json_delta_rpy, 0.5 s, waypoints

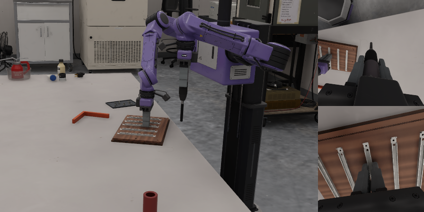R 462 95 31, 0 -1 -100, 50 87 0, 9. L 434 382 286, 0 0 -100, 49 87 1, 32. Base. Camera 1130 1771 667, -38 -88 -29, -92 39 4

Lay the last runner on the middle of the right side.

{"right": {"position": {"x": 0.0, "y": 0.3, "z": -6.7}, "rotation": {"roll": 0.1, "pitch": 0.0, "yaw": 0.0}, "grip": 0.00}, "left": {"position": {"x": -0.4, "y": -0.4, "z": 0.7}, "grip": 0.23}}
